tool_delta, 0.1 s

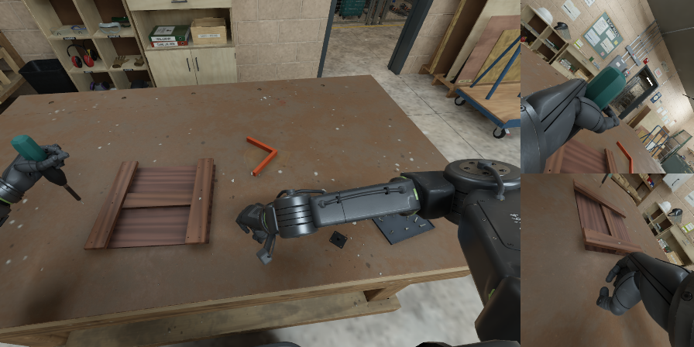R -19 531 262, 1 100 -1, -77 2 64, 4, tips 15 28 91, 15 52 92, 5 36 62, -8 34 55, -18 33 50. L -443 369 385, 93 -6 36, 37 12 -92, 0, tips 14 -25 105, 17 -31 98, 5 -36 69, -8 -32 66, -20 -31 65. Base. Camera 594, 0 76 65, 100 0 0

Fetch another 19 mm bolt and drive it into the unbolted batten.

R500500500500500500499t500501499i500500500m500500500r500500500l500500500 L495488554500499500500t503479494i503514489m500499494r500498489l502498485 B500500500
